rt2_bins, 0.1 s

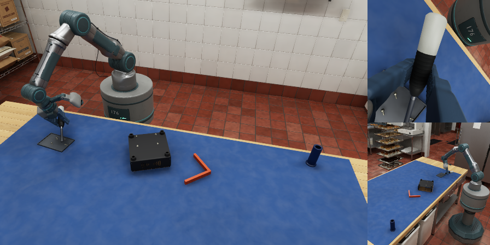R 485 -130 56, -44 12 -89, -39 87 31, 26. Base. Camera 1429 695 884, -79 -17 -59, -23 97 3

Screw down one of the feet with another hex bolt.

0 133 120 129 120 126 148 255 128 128 128
